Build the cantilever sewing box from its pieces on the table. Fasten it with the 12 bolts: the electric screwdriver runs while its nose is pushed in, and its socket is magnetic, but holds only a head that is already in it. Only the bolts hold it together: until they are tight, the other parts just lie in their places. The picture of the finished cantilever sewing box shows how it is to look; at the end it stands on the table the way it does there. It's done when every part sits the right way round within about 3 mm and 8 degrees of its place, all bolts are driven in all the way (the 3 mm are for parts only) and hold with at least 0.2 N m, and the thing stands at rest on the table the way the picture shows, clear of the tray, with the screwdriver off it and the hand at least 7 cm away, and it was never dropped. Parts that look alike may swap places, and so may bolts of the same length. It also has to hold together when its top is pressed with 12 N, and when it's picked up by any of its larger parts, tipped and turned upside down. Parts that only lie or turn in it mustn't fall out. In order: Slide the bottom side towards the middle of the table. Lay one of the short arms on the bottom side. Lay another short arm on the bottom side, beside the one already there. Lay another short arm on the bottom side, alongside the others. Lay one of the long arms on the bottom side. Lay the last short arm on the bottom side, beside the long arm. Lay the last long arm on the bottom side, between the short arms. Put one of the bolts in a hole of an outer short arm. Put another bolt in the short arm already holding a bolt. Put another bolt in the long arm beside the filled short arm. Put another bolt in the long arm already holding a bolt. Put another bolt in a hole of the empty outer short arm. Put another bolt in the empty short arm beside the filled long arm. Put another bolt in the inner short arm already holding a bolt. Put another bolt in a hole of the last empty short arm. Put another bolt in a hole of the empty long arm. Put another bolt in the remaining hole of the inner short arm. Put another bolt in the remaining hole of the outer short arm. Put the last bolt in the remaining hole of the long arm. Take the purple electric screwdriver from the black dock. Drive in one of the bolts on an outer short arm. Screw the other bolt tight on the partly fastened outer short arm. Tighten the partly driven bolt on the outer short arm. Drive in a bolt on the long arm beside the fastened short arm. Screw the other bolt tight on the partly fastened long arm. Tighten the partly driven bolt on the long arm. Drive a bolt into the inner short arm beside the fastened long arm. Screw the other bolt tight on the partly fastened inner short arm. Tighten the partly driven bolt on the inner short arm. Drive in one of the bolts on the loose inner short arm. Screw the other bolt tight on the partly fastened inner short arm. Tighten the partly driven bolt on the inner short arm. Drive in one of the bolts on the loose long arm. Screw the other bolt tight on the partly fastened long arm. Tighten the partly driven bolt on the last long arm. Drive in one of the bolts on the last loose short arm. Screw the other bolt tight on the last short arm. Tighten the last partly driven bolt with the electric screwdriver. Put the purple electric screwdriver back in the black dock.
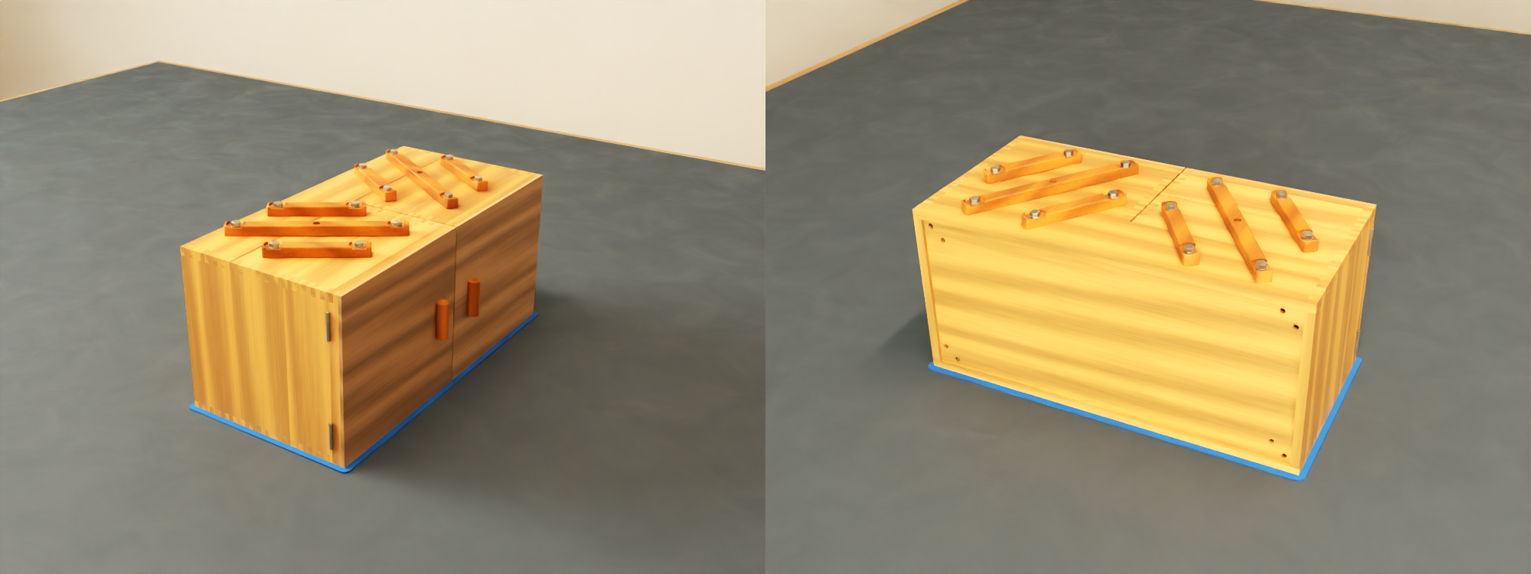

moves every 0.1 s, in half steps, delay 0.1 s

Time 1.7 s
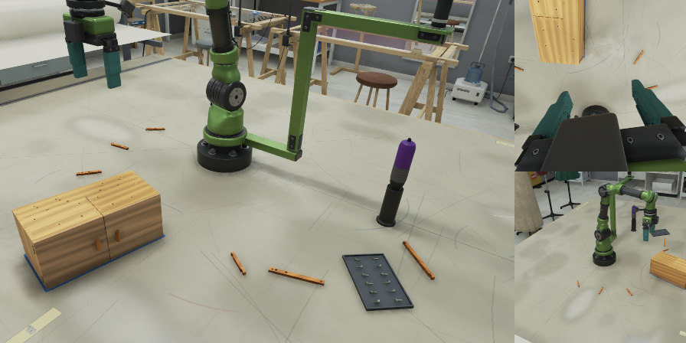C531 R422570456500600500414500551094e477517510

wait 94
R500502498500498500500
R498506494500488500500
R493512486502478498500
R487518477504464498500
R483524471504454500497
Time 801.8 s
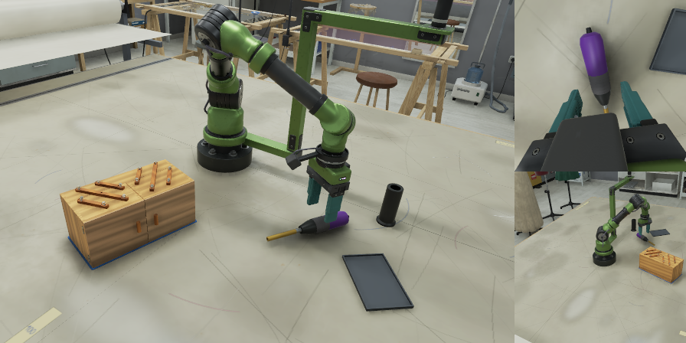C531 R549633437500600500545500410062e485540463

hold
hold
R500500500500500500497
hold
hold
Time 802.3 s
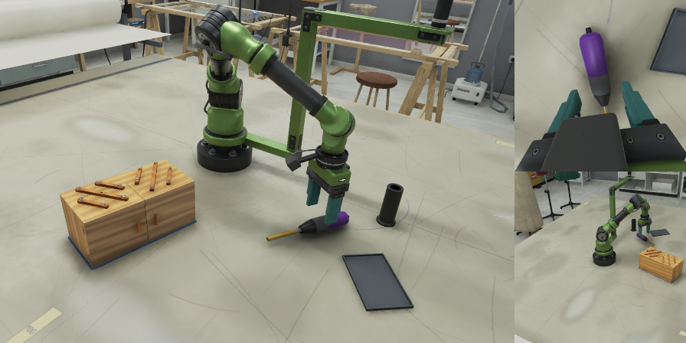C531 R549634437500600500544500410065e485540463

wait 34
R500500500500500500488
R504504502
R510512505
R510520505
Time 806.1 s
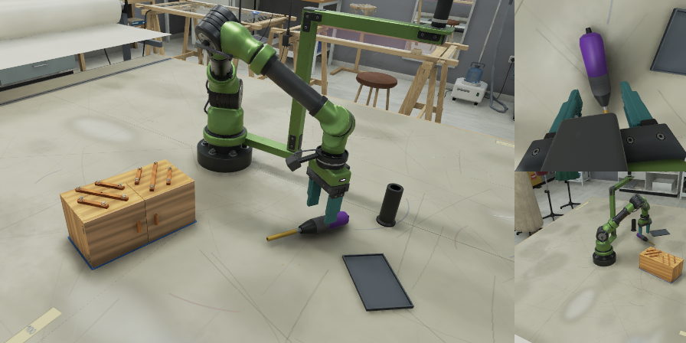C531 R549634437500600500545500410061e485540463

R504524502
R500526500
R500528502
R502526502
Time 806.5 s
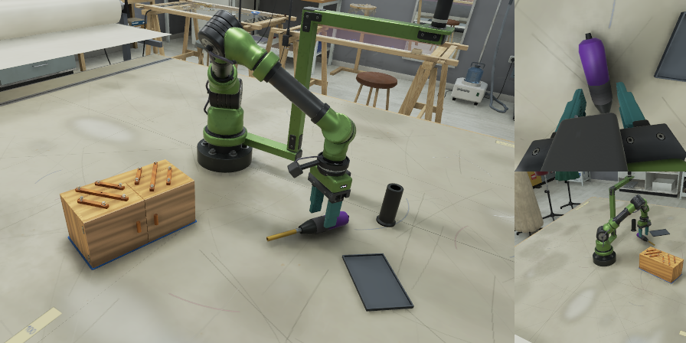C531 R550639438500600500544500410050e487543461

R502520502
R500516500
R500512500
R500510500
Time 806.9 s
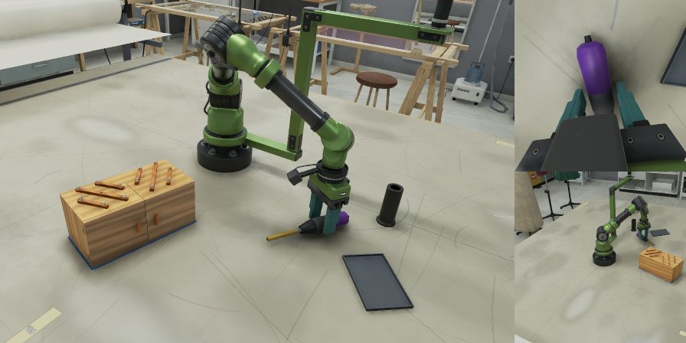C531 R550644438500600500545500410050e488545459

R500506500
R498504500
hold
hold
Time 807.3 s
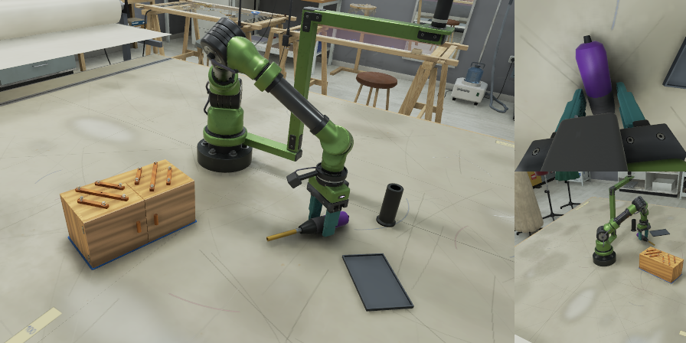C531 R550645438500600500545500410050e489545459

R500500498500500498460
R500500500500500498460
R500500500500500500460
hold
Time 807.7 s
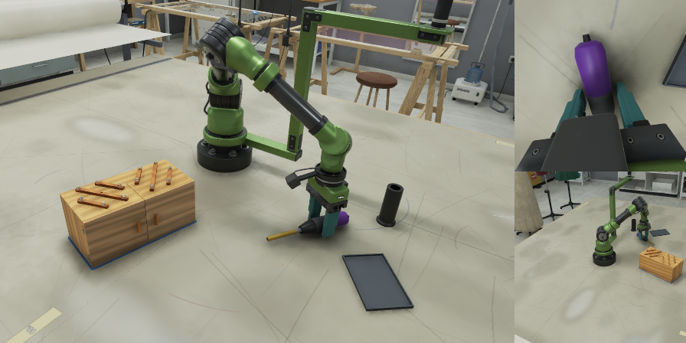C531 R550645438501600500544500410049e488545459

R500500500500500500490
R500500500498500500490
R500500500498500500490
hold
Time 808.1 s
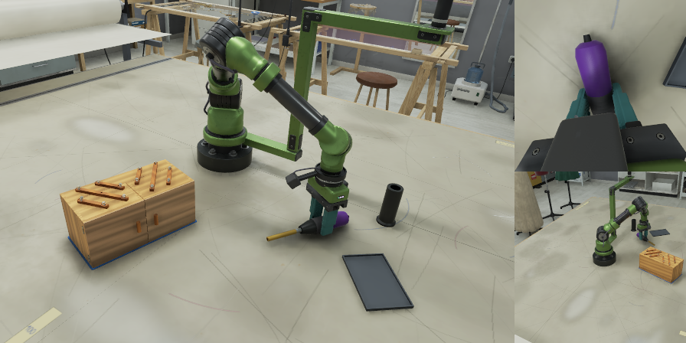C531 R550645438501600500545500410037e488545459

hold
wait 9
R500494500
R498480500
R488466495500498500500
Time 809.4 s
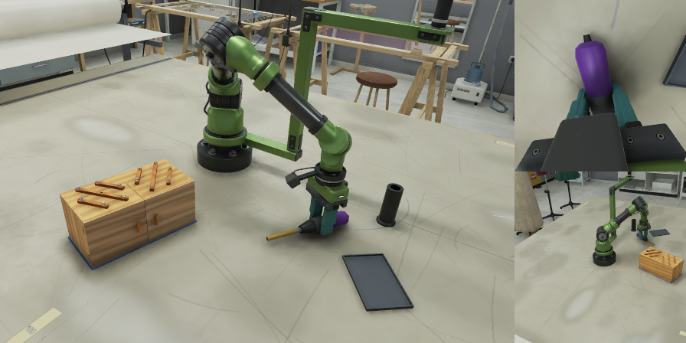C531 R550645438500600500545500410037e488545459

R463462482500494500500
R443470473500492500500e453488512
R434482467500490500500
R434494463500490500500
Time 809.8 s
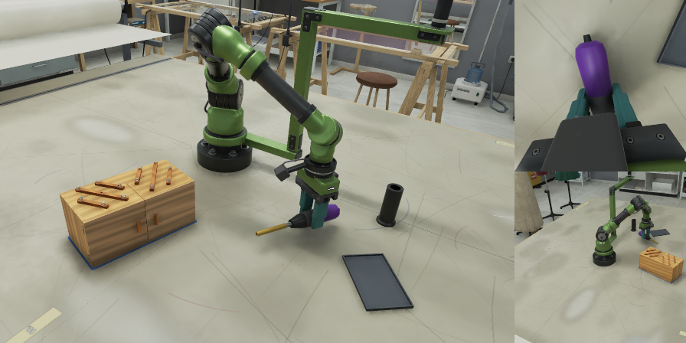C531 R541638434501600500549499413037e482542462

R432496461500488502500
R430498461500488502500
R428500464500490500500
R426504464500490500500
